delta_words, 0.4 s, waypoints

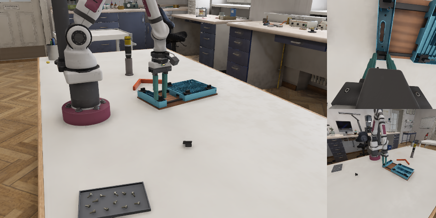R -13 376 1059, 0 100 0, 82 0 57, 27. Camera 1186, 0 38 93, 100 0 0

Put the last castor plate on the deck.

R right 8 up 22 near 28 open 8
